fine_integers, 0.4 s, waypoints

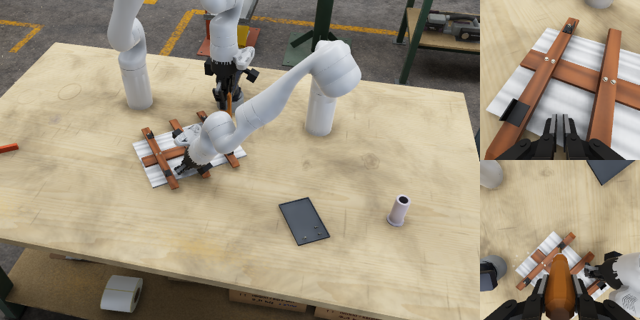R 268 52 236, 0 1 -100, 99 -12 0, 30. L 369 -56 33, -31 -48 -82, -87 50 4, 8. Camera 1254 307 1014, -69 -15 -71, -21 98 0
26810,5238,23567,-23420,-20858,-52,3046,36869,-5638,3295,13011,-22152,3678,787

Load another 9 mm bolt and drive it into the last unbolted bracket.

26797,5215,23213,-23423,-20861,-38,0,36924,-5418,2907,13079,-22160,3584,900
